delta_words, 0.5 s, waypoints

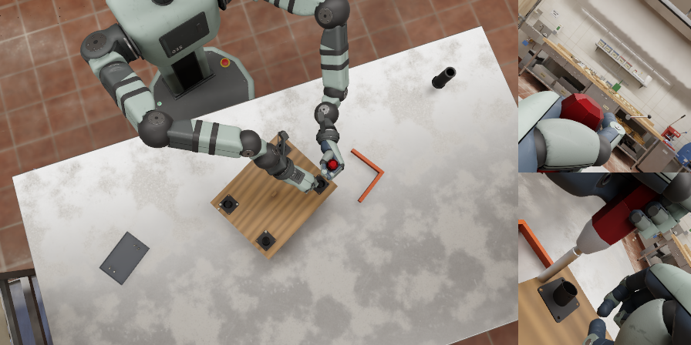R 131 1229 161, 15 99 -8, 87 -16 -47, 0, tips 15 31 91, 16 48 92, 6 37 62, -8 33 55. L 163 1127 153, -60 -10 -80, -80 9 59, 0, tips 30 -55 86, 16 -29 61, 4 -28 60, -8 -25 56. Base. Camera 1418, 0 99 15, 100 0 0

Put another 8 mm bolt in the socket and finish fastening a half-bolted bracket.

R right 1 down 1 near 1 tipaway 0t500500500m500500500r500500500 L right 2 up 18 near 1 tipaway 0t499494497i501491485m500490489r499490488 B500500500
